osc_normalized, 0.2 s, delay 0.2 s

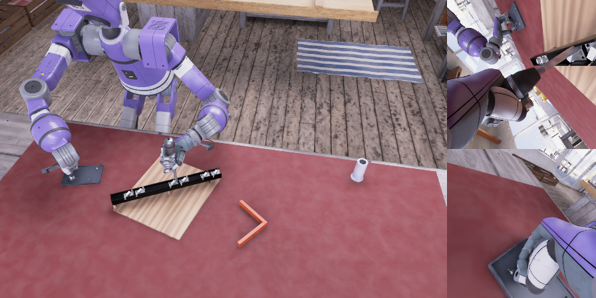R 509 -84 0, 2 1 -100, -75 -66 -2, 0, tips 18 39 107, 19 52 108, 6 44 74, -10 40 66. L 554 347 171, 98 2 -19, 1 99 13, 0, tips 36 -65 102, 20 -36 70, 6 -35 70, -9 -31 65. Base. Camera 1317 710 1082, -70 -15 -70, -21 98 -1

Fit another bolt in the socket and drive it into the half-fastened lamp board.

[-0.002, 0.001, 0.046, 0.000, 0.000, 0.000, 1.00, 0.000, 0.000, 0.000, 0.000, 0.000, 0.000, 0.000, 0.001, -0.017, 0.000, 0.000, -0.011, 0.000, 0.000, 0.000, 0.000, 0.000, 0.000, 1.00, 0.000, 0.000, 0.000, 0.000, 0.000, 0.000, 0.000, 0.000, 0.000, 0.000, 0.000, 0.000, 0.000, 0.000, 0.000]
